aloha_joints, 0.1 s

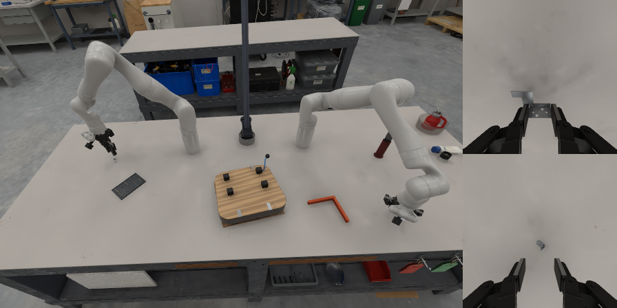R joints -61 39 34 104 -29 46 73, 118 -778 84, 0 0 -100, -58 -81 0, 45. L joints -19 56 -3 70 25 67 46, 549 606 52, -27 29 -92, -66 -75 -4, 35. Camera 1043 -77 929, -71 -2 -71, 2 100 -5
[-0.339, 0.984, -0.047, 1.214, 0.443, 1.173, 0.800, 0.41, -1.057, 0.672, 0.585, 1.819, -0.499, 0.799, 1.279, 0.53]

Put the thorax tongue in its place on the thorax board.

[-0.353, 0.874, -0.021, 1.411, 0.400, 0.998, 0.615, 0.31, -1.056, 0.672, 0.585, 1.819, -0.498, 0.799, 1.278, 0.53]
